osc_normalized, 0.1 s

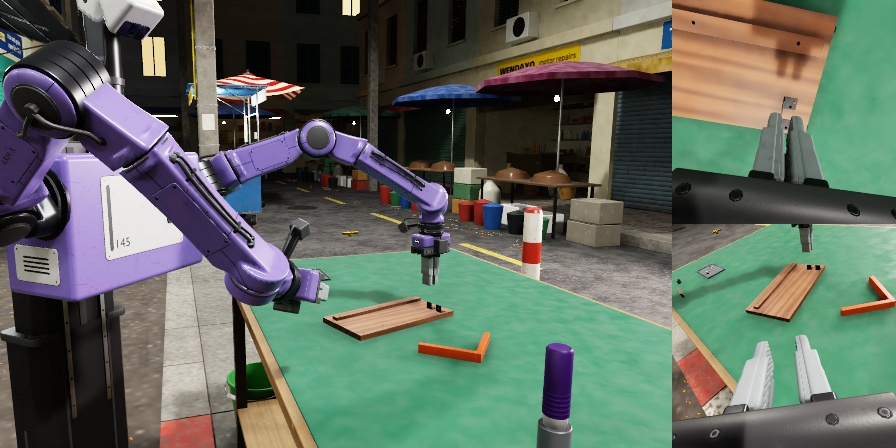R 454 64 944, -2 92 -38, 100 2 -2, 25. L 544 563 852, 0 0 -100, 52 86 0, 8. Base. Camera 854 -733 1203, -40 90 -15, 91 41 0

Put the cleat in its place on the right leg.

[-0.001, 0.007, -0.001, 0.000, 0.000, 0.000, 0.48, -0.010, 0.010, 0.005, 0.000, 0.000, 0.000, 0.81, 0.000, 0.000, 0.003]
